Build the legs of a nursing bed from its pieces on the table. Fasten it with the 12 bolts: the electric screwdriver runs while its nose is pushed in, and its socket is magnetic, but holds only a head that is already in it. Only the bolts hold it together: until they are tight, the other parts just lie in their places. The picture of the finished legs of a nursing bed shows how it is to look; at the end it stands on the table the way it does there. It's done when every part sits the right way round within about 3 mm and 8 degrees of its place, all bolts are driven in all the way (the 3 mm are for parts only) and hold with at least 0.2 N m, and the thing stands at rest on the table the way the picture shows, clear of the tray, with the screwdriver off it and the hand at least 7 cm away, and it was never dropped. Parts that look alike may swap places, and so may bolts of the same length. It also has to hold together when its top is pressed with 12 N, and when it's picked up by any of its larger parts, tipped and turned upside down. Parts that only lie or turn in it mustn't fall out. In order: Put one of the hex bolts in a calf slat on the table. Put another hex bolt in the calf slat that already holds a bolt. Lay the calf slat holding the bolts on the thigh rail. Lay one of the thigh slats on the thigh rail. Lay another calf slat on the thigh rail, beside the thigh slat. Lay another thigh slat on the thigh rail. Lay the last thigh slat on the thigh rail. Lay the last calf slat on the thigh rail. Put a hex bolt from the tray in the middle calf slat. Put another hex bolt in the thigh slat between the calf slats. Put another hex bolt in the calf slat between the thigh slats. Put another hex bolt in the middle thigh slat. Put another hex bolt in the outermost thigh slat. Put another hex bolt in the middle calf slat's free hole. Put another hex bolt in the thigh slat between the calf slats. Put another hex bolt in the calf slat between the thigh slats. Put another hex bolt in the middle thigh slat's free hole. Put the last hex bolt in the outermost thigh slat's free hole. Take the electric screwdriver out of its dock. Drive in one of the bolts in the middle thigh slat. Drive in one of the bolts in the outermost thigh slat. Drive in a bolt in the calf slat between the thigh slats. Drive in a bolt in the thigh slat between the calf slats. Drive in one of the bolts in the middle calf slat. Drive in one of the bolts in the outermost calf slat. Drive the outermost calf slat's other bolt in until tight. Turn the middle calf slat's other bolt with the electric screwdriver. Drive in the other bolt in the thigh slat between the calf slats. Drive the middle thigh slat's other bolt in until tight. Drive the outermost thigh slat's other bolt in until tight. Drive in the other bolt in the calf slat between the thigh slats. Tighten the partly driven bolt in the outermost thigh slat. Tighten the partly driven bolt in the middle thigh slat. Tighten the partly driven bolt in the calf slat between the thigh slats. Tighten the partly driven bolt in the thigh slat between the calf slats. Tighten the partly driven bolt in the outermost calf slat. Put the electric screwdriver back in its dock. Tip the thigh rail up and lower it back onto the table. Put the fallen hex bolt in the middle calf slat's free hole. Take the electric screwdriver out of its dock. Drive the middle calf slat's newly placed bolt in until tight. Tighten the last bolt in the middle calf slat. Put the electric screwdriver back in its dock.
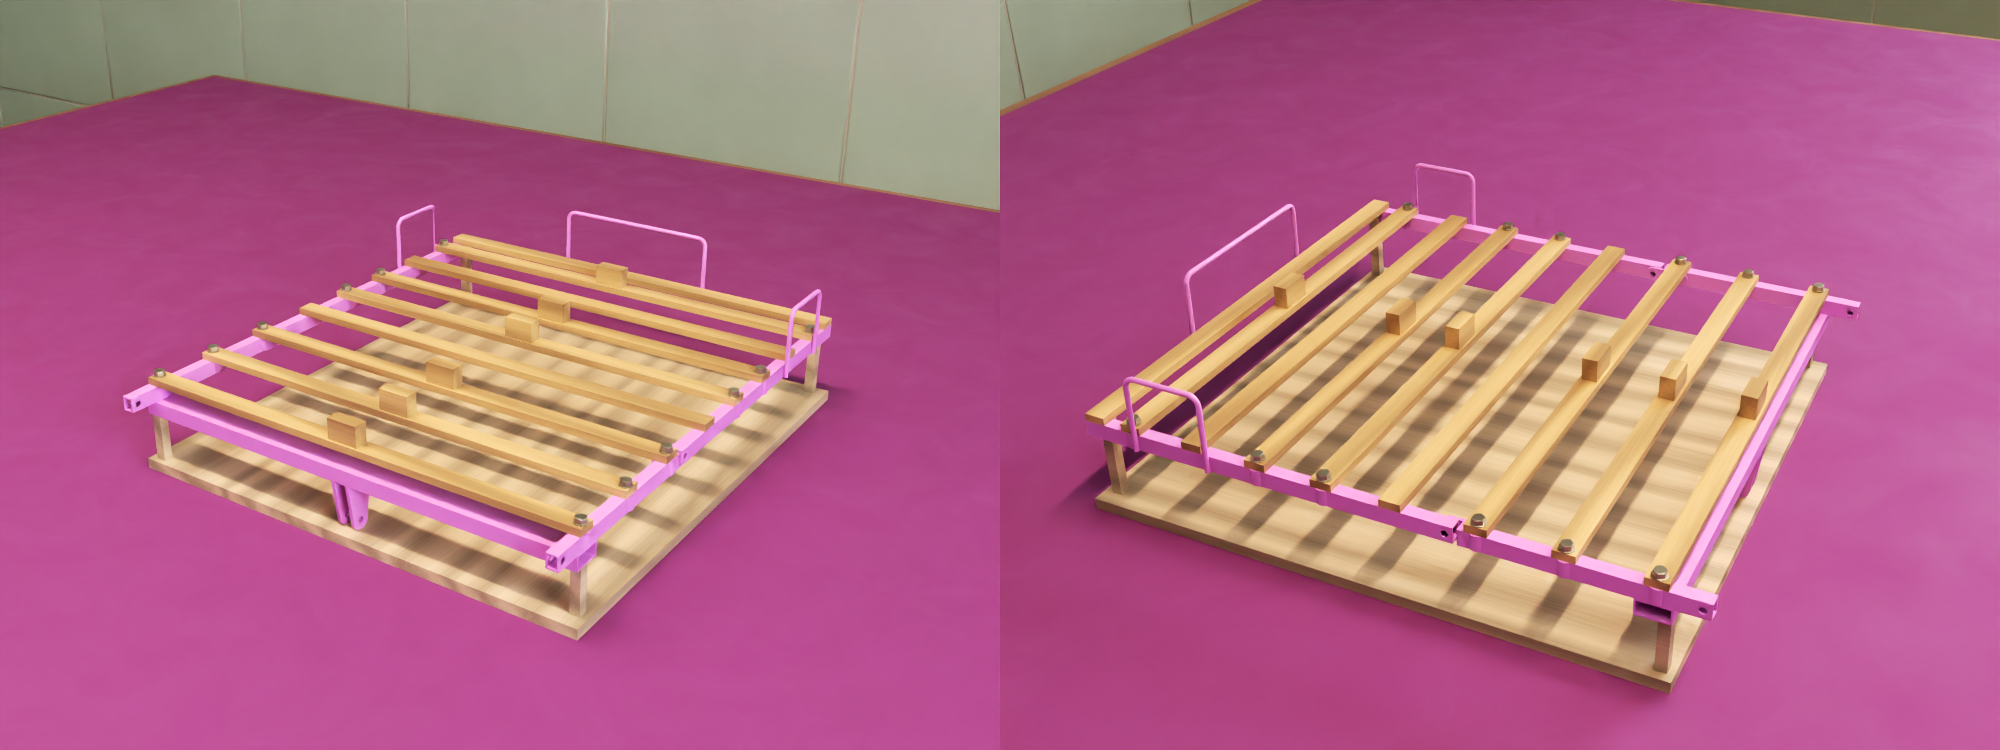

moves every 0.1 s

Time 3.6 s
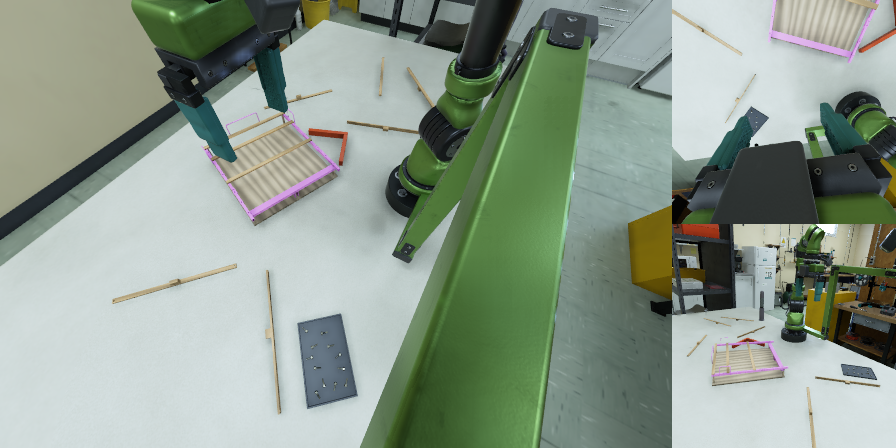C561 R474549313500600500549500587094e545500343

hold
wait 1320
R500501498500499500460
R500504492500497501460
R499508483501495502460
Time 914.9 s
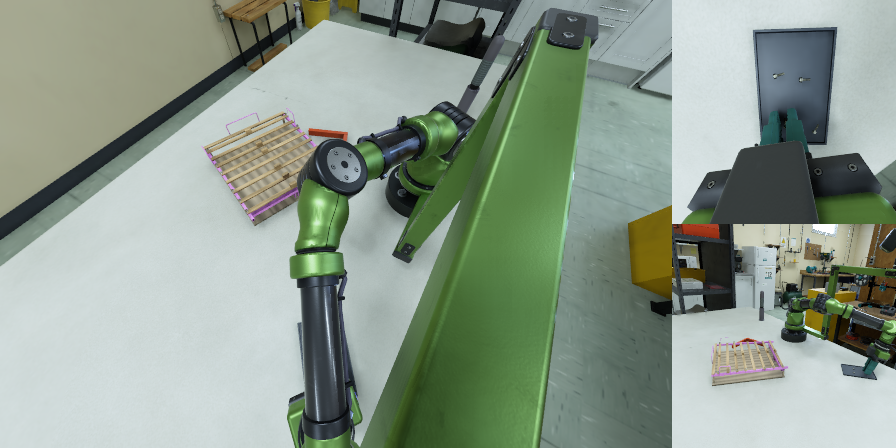C561 R494629238490597524593500536011e499556300

R500502500
R500502500
hold
R500501500
R500500500500500500497
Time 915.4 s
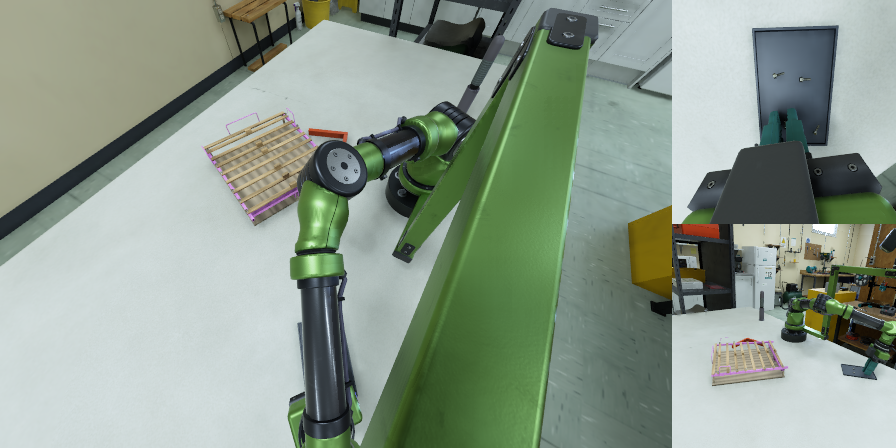C561 R494629238490597524593500536011e499557300

R500500500
hold
R500500500500500500497
hold
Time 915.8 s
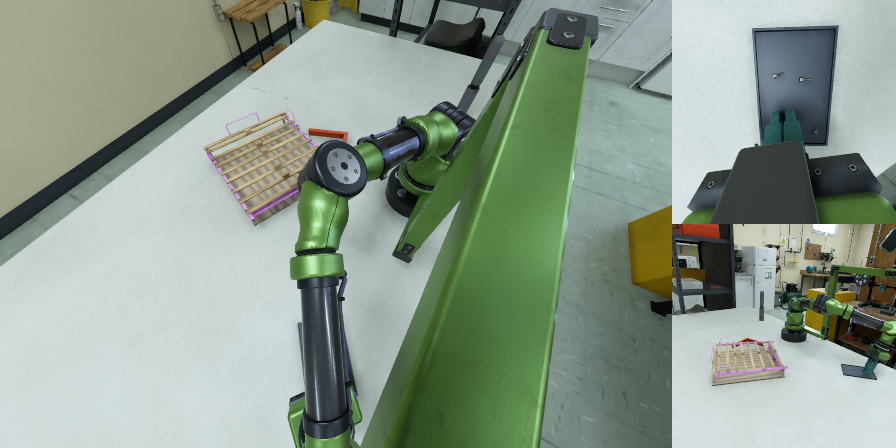C561 R494629238490597524593500536006e499557300

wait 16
R500498500500499500500
R500494501500498500500
R500490502500492500500
R499489503500484500500
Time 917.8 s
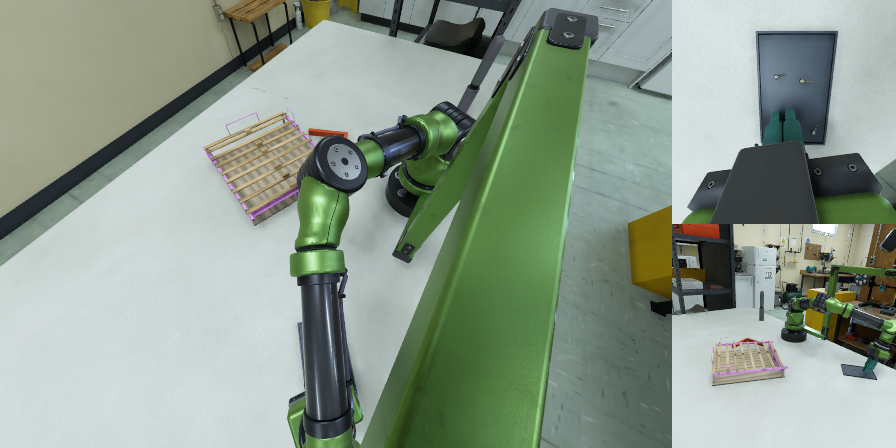C561 R494627238489597523591500541006e499555301

R498491505500477500500
R498493507500472500500e494490513
R498496507500469500500
R498497506500468500500
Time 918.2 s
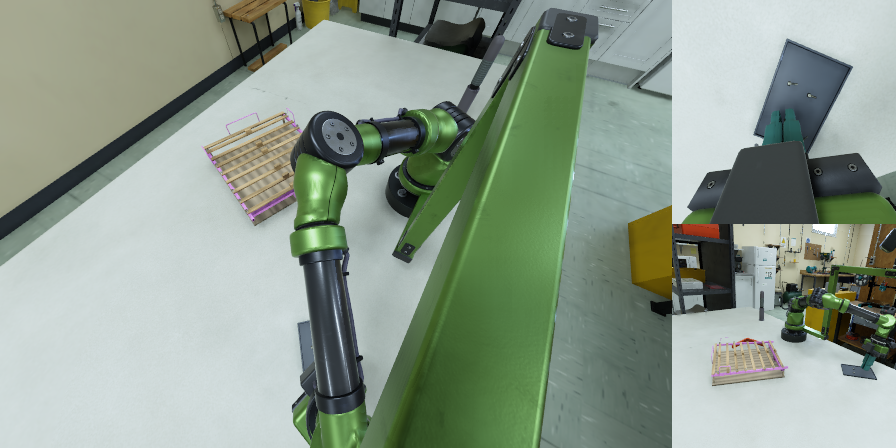C561 R494624240482597519573500569006e497550306

R499498506500468500500
R499499507500468500500e493493518
R499499507500468500500
R500499507500468500500
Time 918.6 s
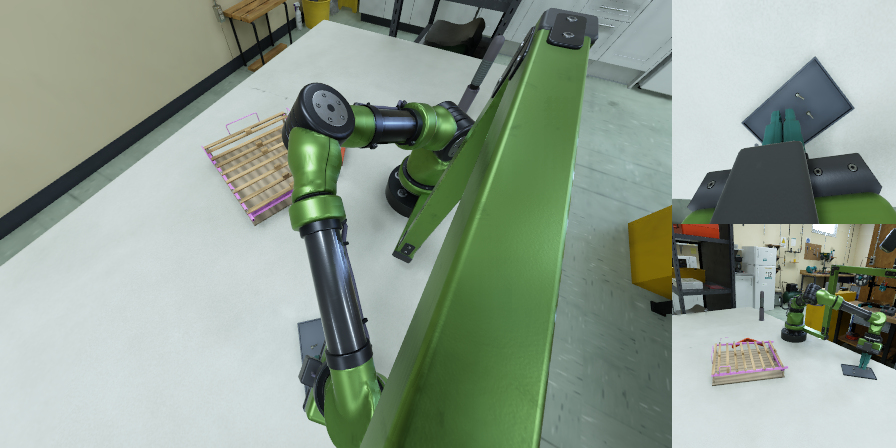C561 R493624243475597508533500594006e495546313

R500499507500469500500
R500499506500469500500e492497520
R500499506500468500500
R501500507500468500500
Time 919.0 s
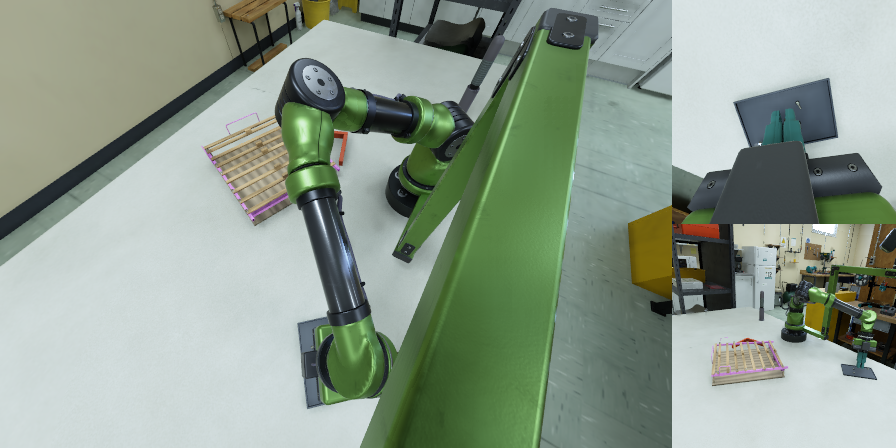C561 R493623246474596496486500599006e492544322

R501500508500469500500
R501500508500469500500e493501522
R501500507500468500500
R501500507500468500500
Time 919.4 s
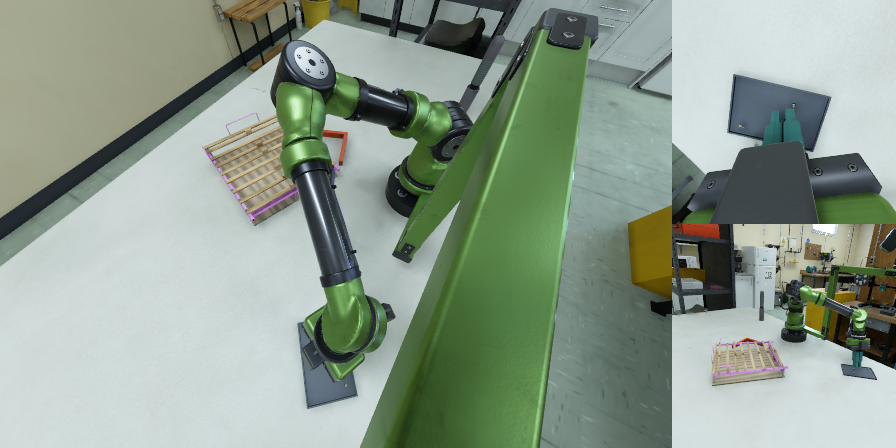C561 R493623249479596484438500578006e489544331

R502500507500468500500e494505520
R502501507501468500500
R502502508501468500500
R502503508500468500500
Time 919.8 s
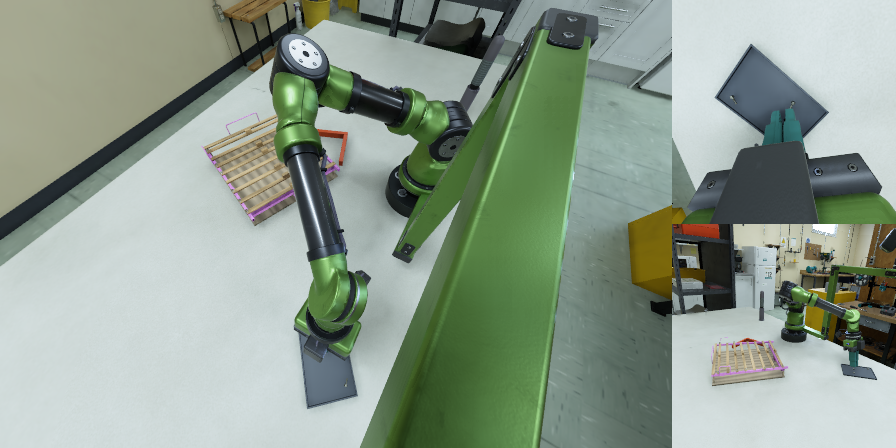C561 R494624253489597477409499541006e487546339

R501504508500469500500e494511516
R501505507500472500500
R501506505500479500500
R502505503500487500500
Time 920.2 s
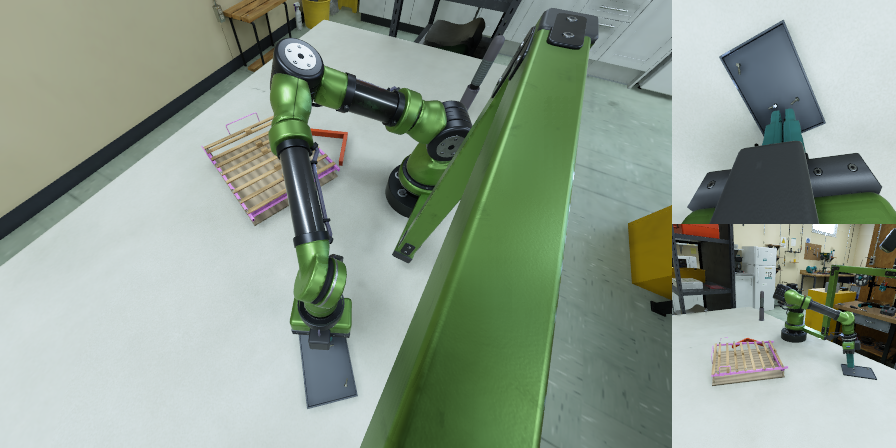C561 R495625255498597474400500506006e485549345

R501504501500494500500
R500503501
R499504500
R500505500
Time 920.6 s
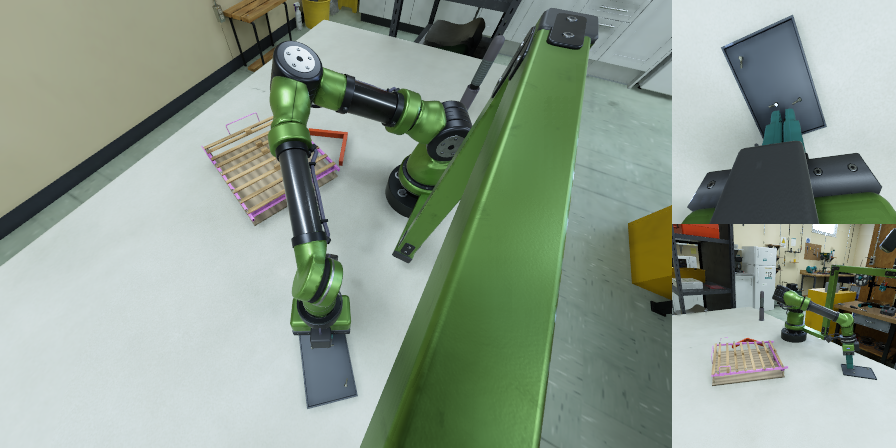C561 R495627256500597474400500497006e484550345

R500505499
R500504500
R500503500
R501502500500499500505
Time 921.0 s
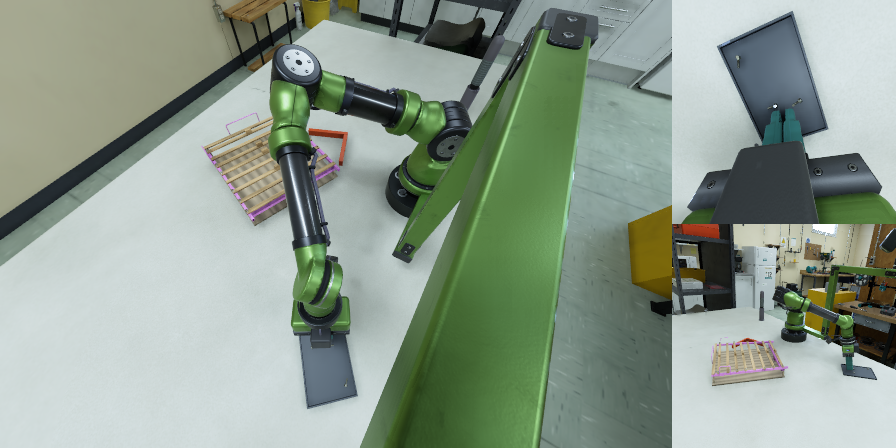C561 R495629256500597474400500498006e484551344

hold
R500501500
hold
hold
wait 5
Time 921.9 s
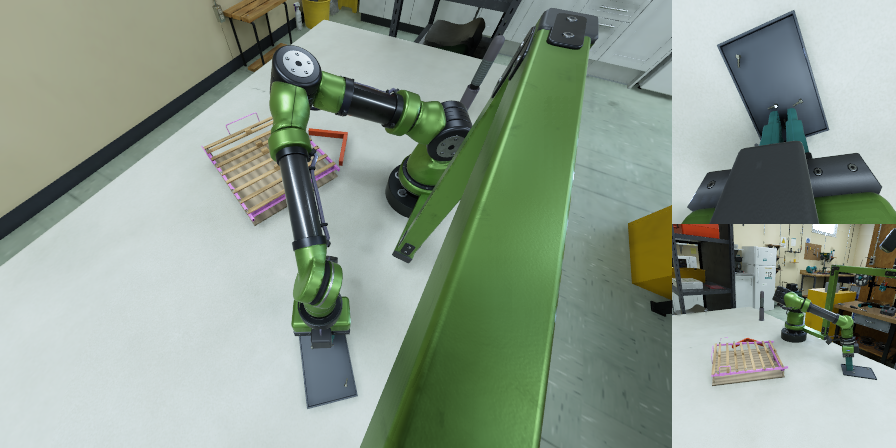C561 R495629256500597474400500497011e484551344

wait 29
R500498500498500500500
R500496499496500500500
R500494500489501499500
R500492501482501499500
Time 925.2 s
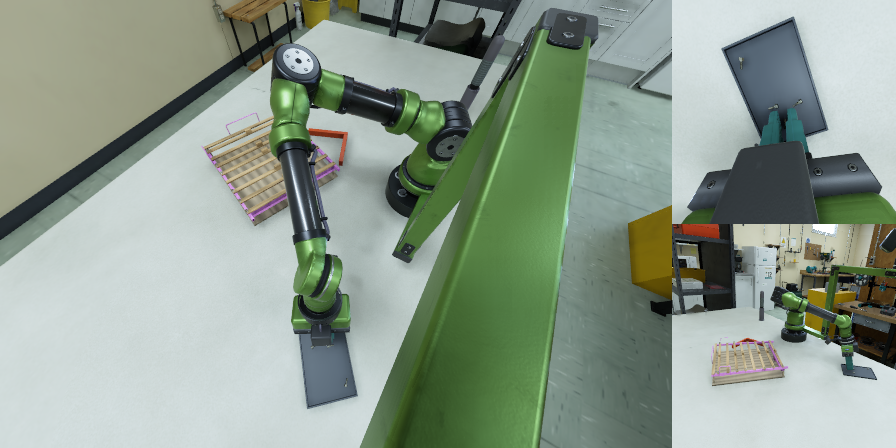C561 R495628256501594467400500497011e484552349

R499491502476500499500e497526549
R500492501473500499500
R500493501471500499500
R500493502472500499500
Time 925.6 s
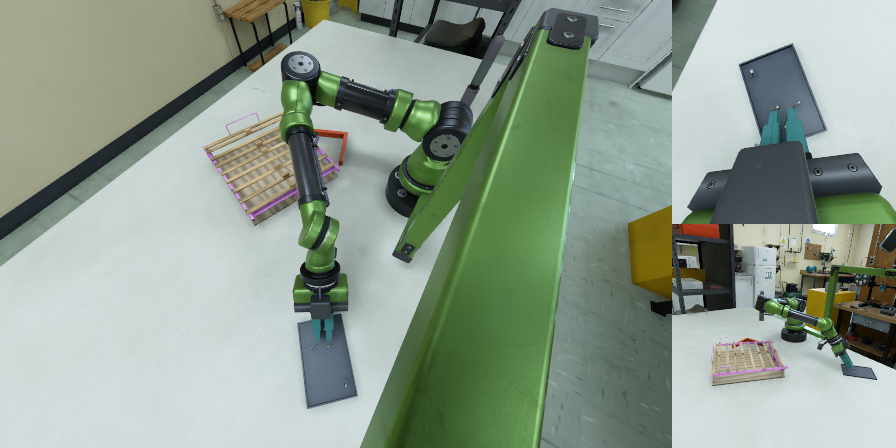C561 R495625256502579439400500497011e484565370

R500495502478501499500
R501497501485501500500
R501499500492500500500
hold
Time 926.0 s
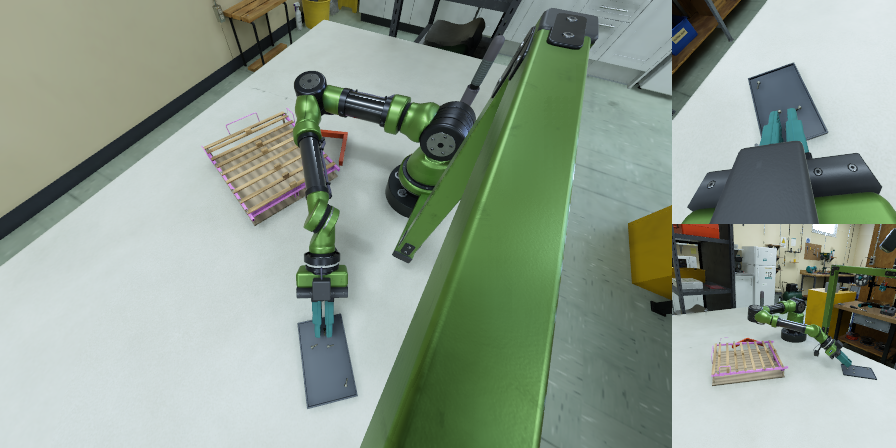C561 R495623257502557418400500498011e487579380

hold
hold
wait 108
R500501500
R500503500
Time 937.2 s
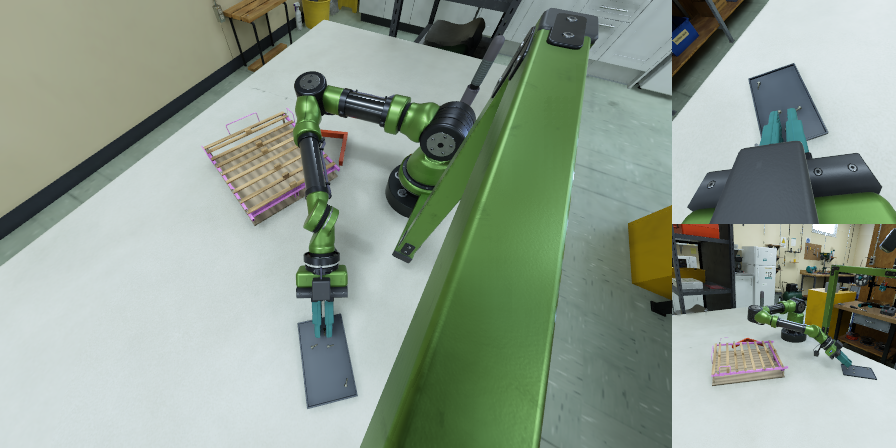C561 R495623257502557418400500498011e487579381

R500505500
R501506500
R501506500
R501506500
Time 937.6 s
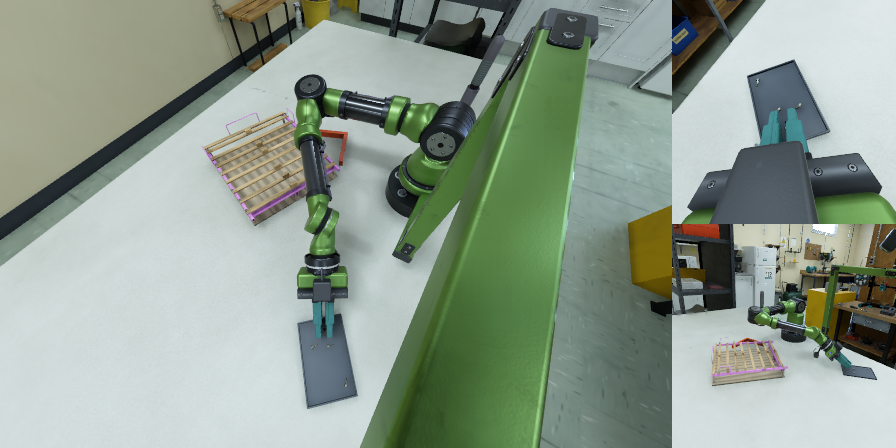C561 R495626257502557418400500498011e487581380

R500504501
R500503501
hold
R500501500
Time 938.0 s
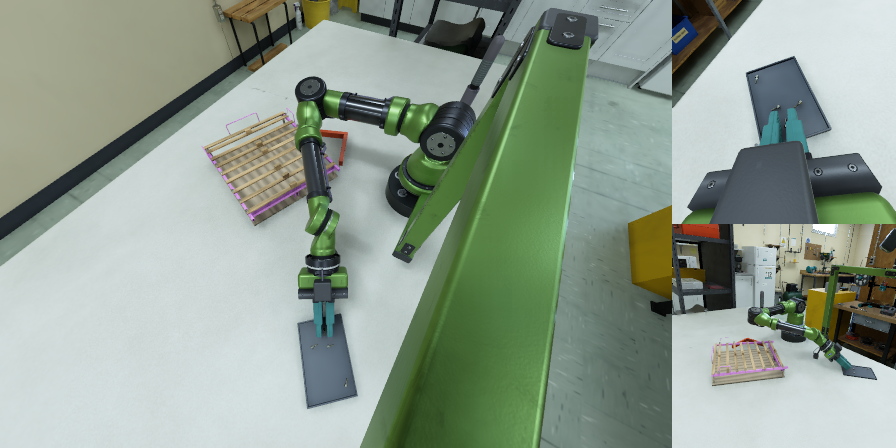C561 R495627257502557418400500498011e487582381

R500501500500500500497
hold
hold
hold
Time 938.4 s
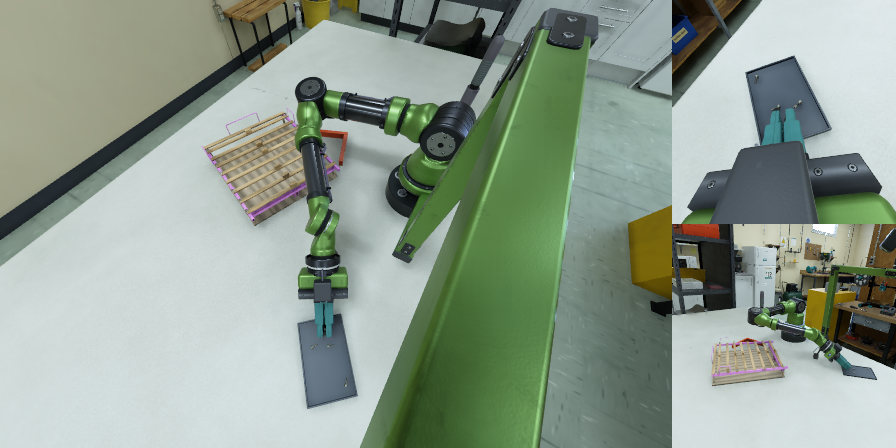C561 R495627257502557418400500498007e487582381

R500500500500500500497
hold
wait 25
R500499501
R499495501501500500500
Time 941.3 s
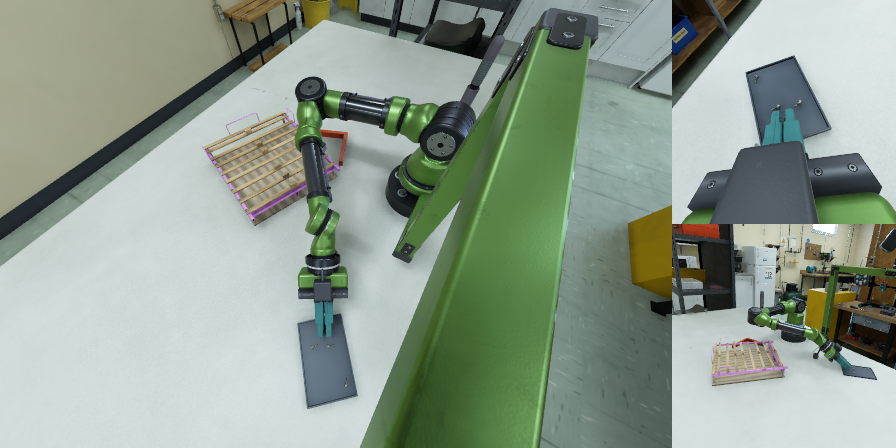C561 R495627257502557418400500498006e487582381

R499490503502501499500
R498486511506504496500e502480505
R497484521511507492500
R496487530516509488500
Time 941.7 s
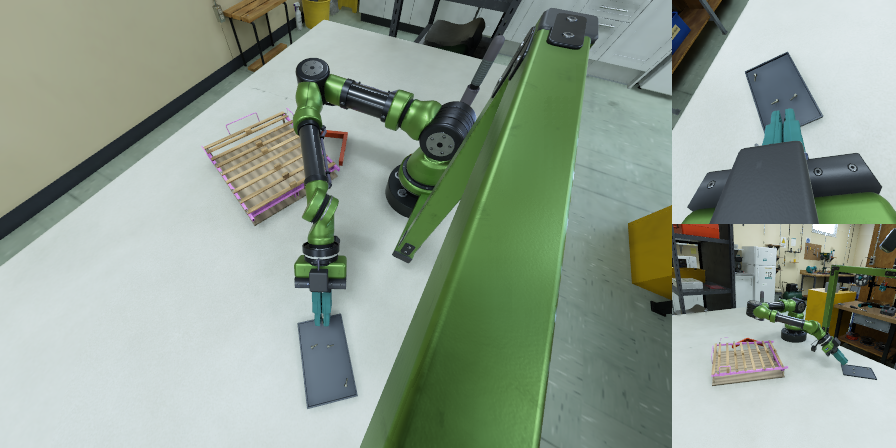C561 R494622262501564423400506504006e488573383

R496492536519511485500
R495494542520513483500e513471514
R495494546520514483500
R496494549520516483500
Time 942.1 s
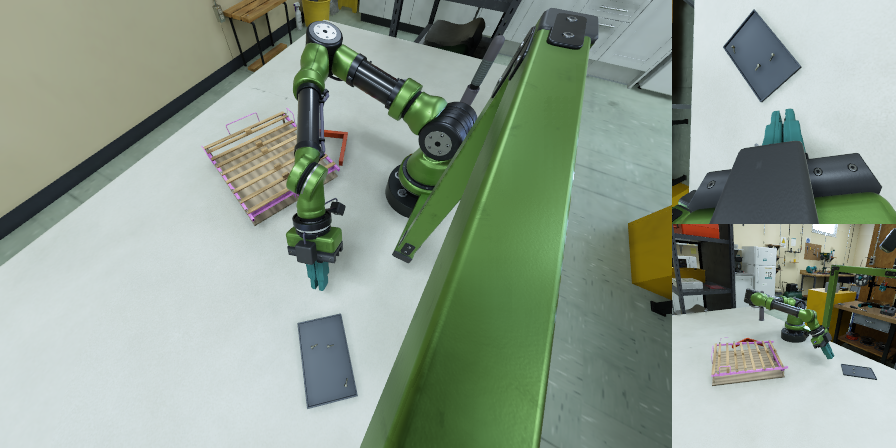C561 R493619279506582444407524526006e494559389

R496495551521517484500e519475514
R497495553520519484500
R499495553519519484500
R501495551518520485500
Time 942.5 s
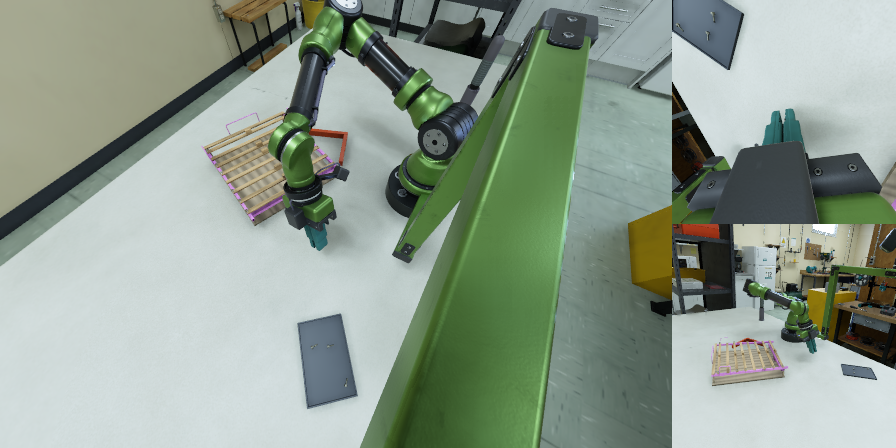C561 R492616304516594469428533561006e503549395

R502494549517520487500e522480511
R502494549517521487500
R501494550517523486500
R502495550516525487500e523483508
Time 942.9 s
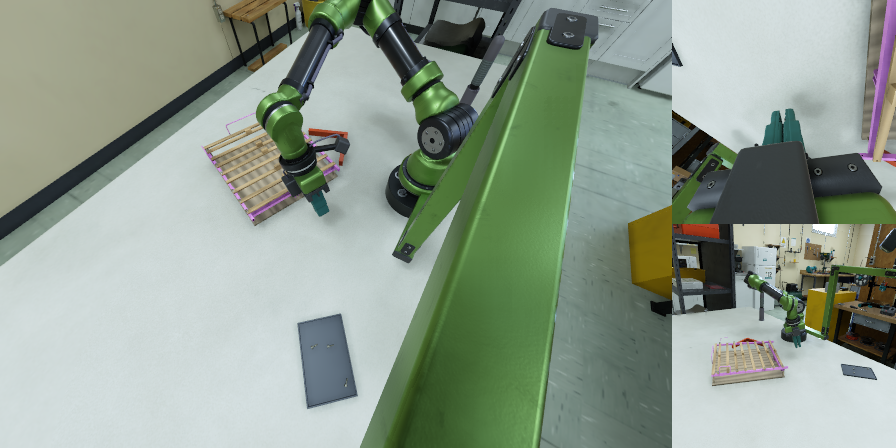C561 R493613322525595483453527584006e513540399

R503496548515525488500
R503497547515526489500
R502497546514526489500e522486504
R503496542513526490500
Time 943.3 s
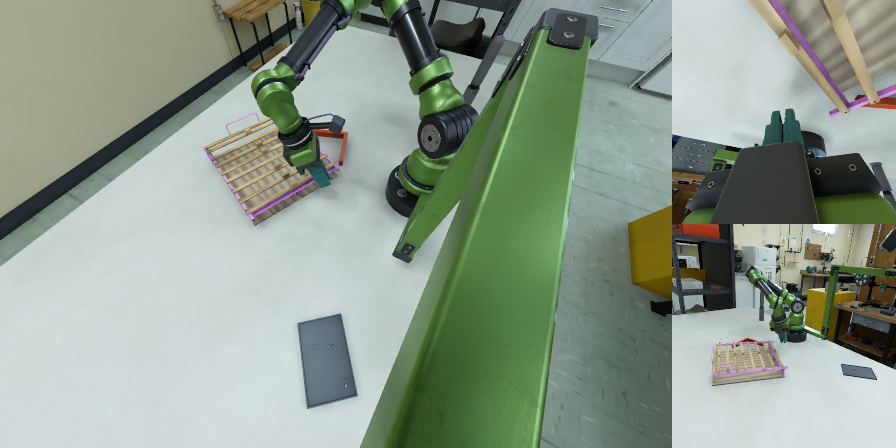C561 R494611342536593491492513599006e523534402

R502496538512526492500
R501497535511526493500e518492503
R501497533510528493500
R500497531509529494500
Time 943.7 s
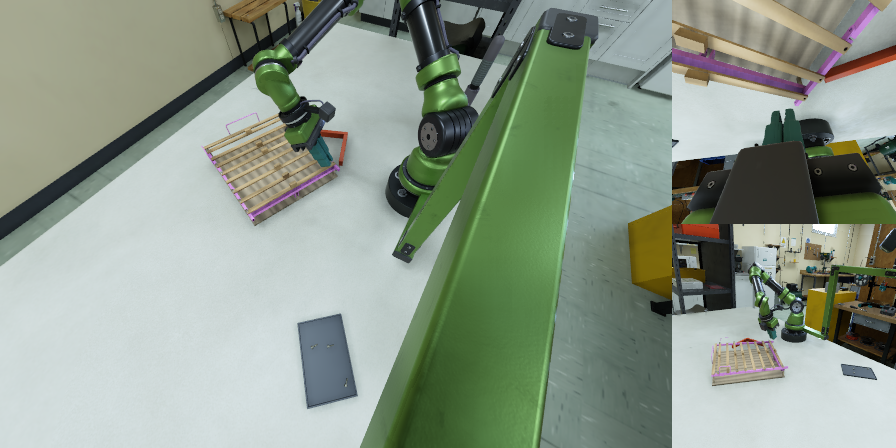C561 R495610359543590488537494593006e531530404

R499498530508529495500e516496503
R497498528507529496500
R496498526506529497500
R494498525505529498500e515499504
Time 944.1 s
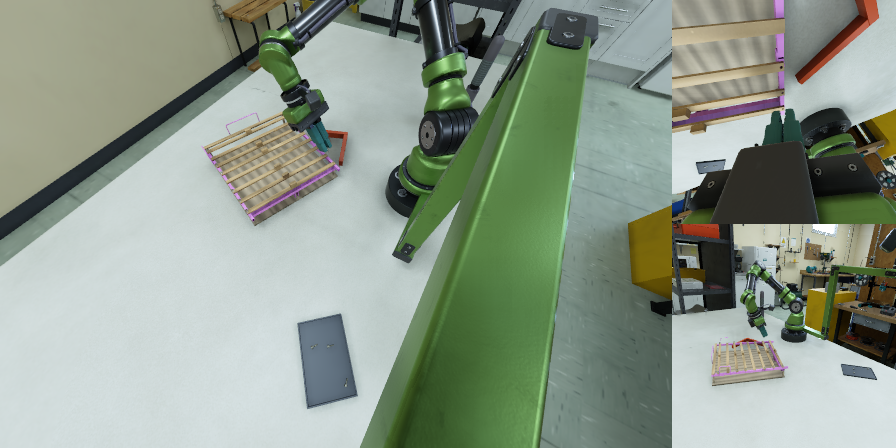C561 R494609370541589479572484568006e538528405

R492498524505528499500
R489499523504529501500
R487499524503530502500e517503506
R486500525502531503500e518500504
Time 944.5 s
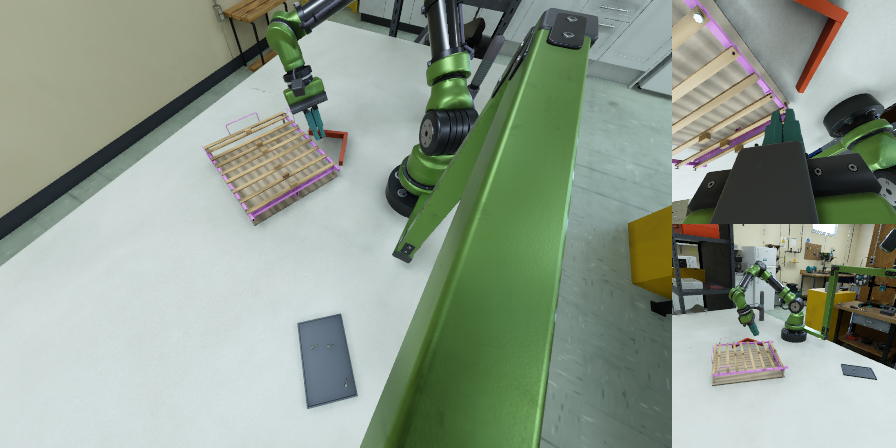C561 R489608380528591468594482530006e545529407

R486501525501531505500e515490494
R485502527500530507500e512483487
R484503528500529508500e509484486
R484504528500528508500e507487488
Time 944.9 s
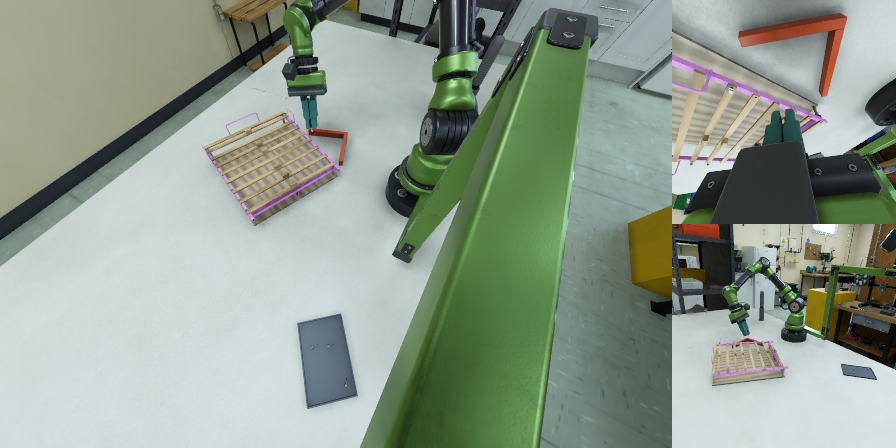C561 R482609392503592461599492487006e550523403

R485505525500525508500e505489490
R489508520500519507500e502493493
R494512513500512505500e498496496
R497512506500506503500
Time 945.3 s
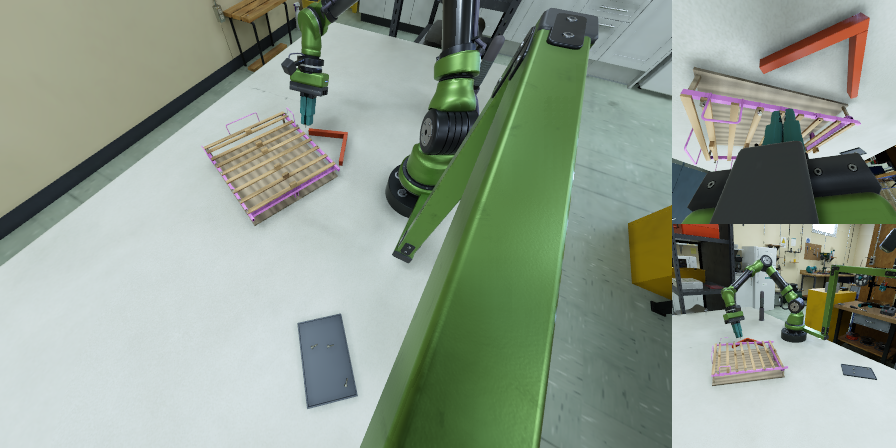C561 R478613399485591462593500463006e551520400

R499509502e495499499
hold
R500501499
hold
hold
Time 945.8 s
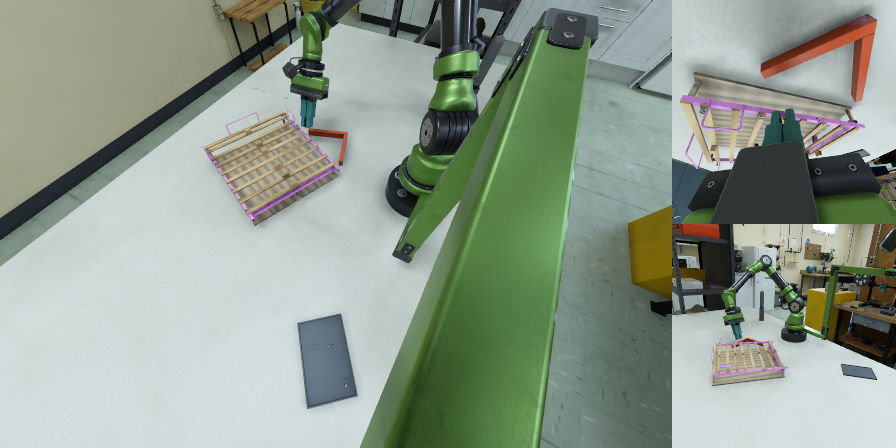C561 R478615399484591462593501462006e549520400

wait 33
R499501500
R498501499e496498497
R497501497
R496501496501501501500e494496495
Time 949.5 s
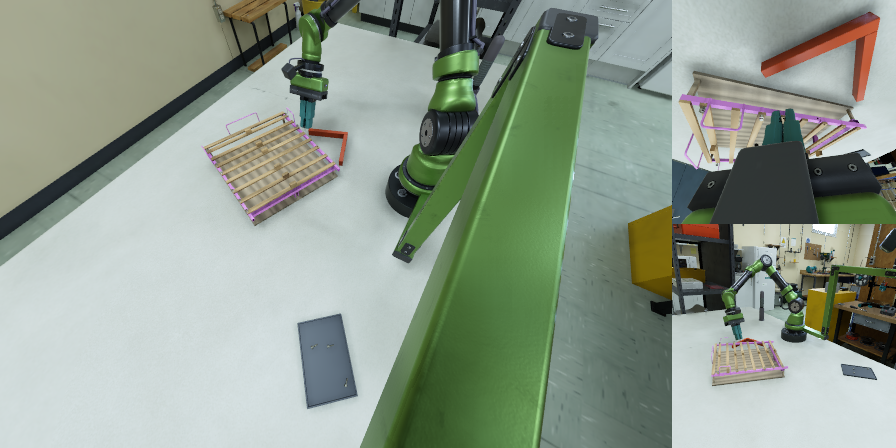C561 R477615399484591462593500462006e548520399

R497503497
R498503498e494498496
R499503499
R500502500e495498496
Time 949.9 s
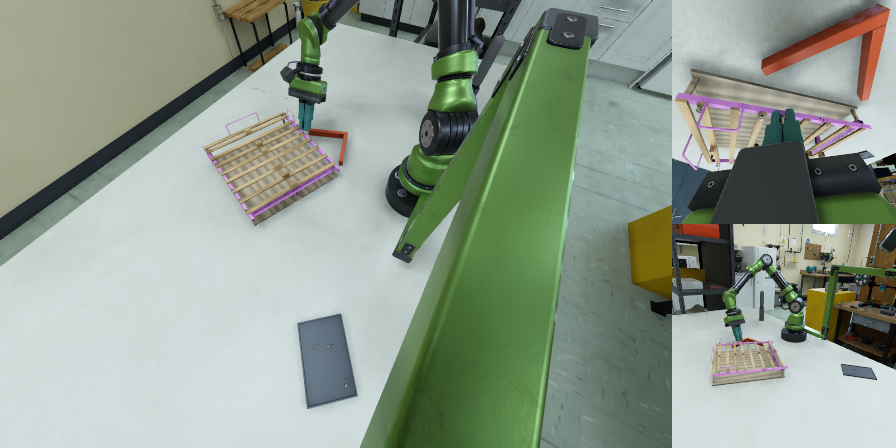C561 R476616398483591463592502462006e546519398

hold
R500501500
hold
hold
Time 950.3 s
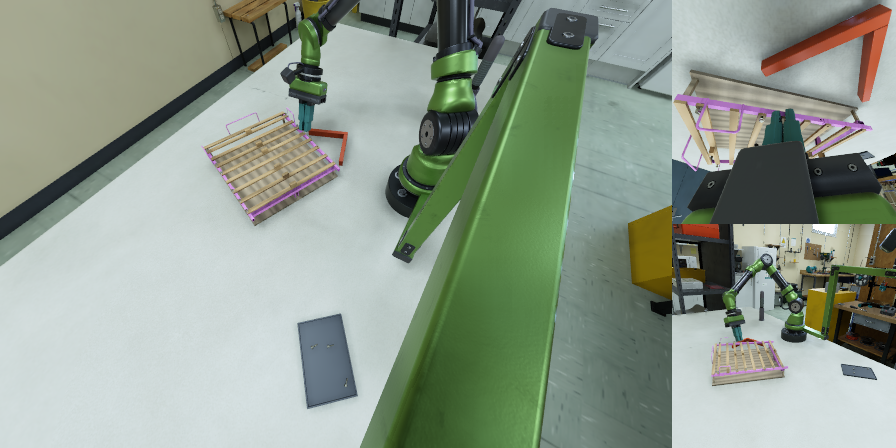C561 R477617398483591463592502461006e545518397

hold
hold
hold
hold
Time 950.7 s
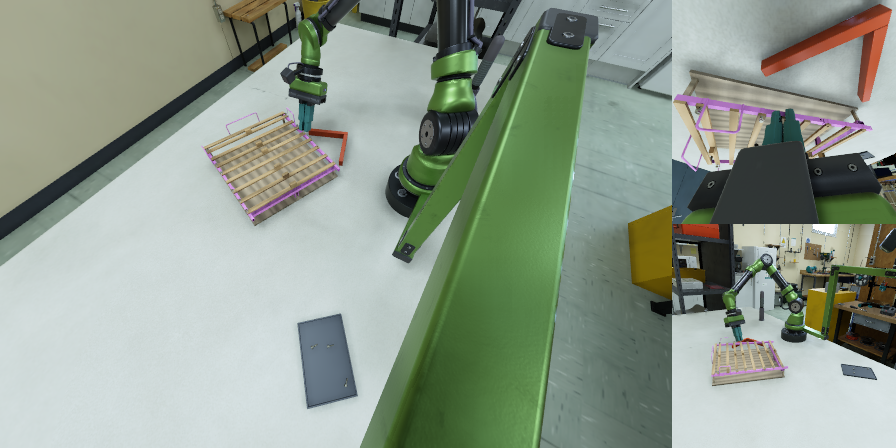C561 R477617398483591463592502461006e545518397

hold
hold
hold
hold
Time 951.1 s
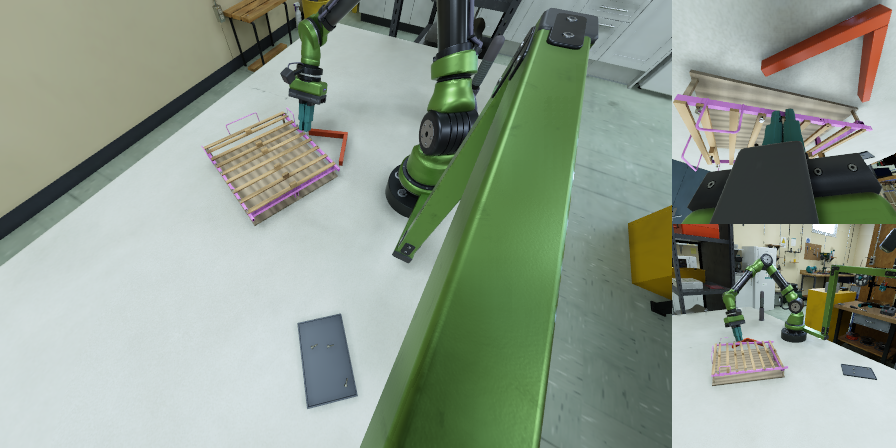C561 R476617398483591463592502461006e545518397

hold
hold
hold
R500501499500500500505
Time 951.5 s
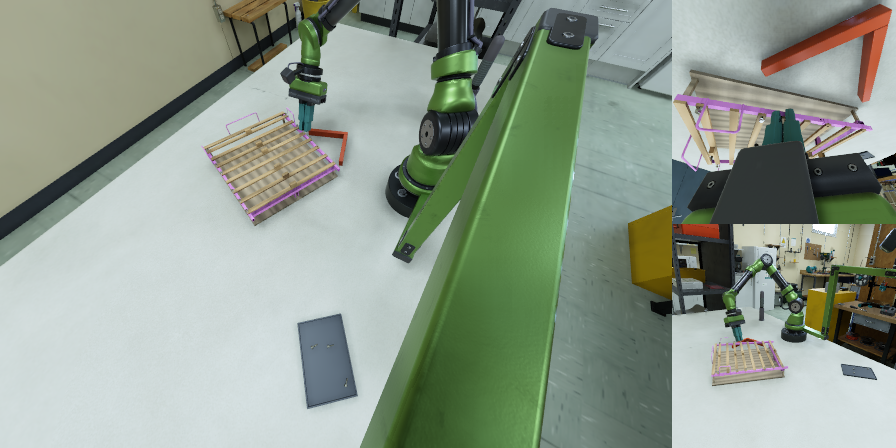C561 R476617398483591463592502461006e545518397

R501502499
hold
hold
hold
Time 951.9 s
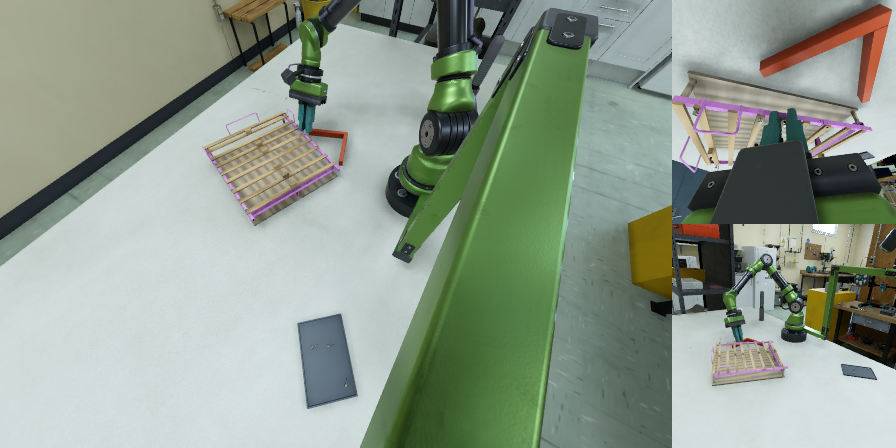C561 R477617397483591463592502461011e545518397

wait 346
R499499500
R499496499500499500500
R498492497501497501500
R495489491502490502500
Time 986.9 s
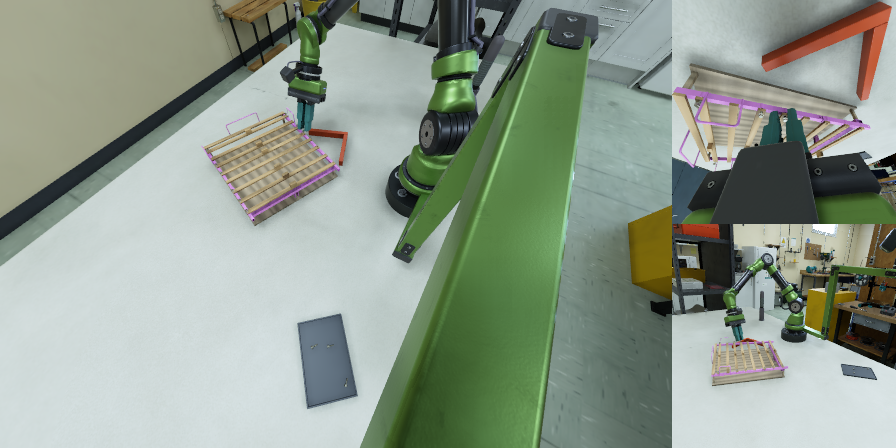C561 R476615396483592463594503465011e545518396

R491487484503482503500
R487487479504476505500
R485488475504472506500
R485489474504470507500
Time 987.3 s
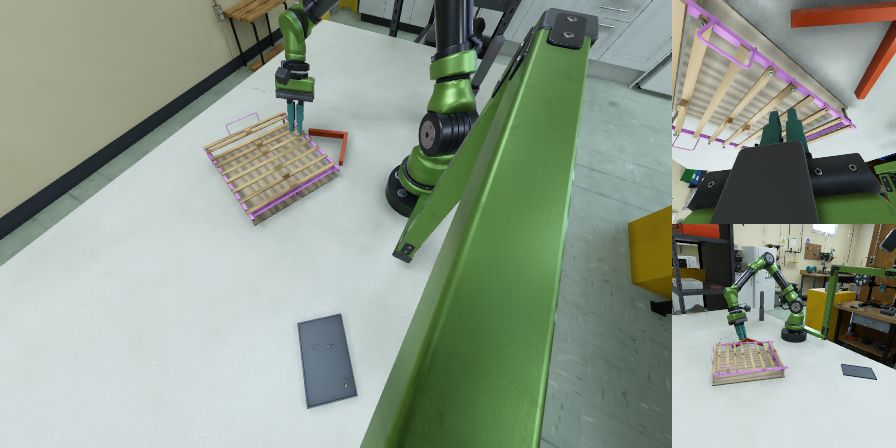C561 R471610387490593464599511501011e542516394

R484489473503469507500
R485490471503469507500e489504501
R487492470503470507500
R489493470503470507500
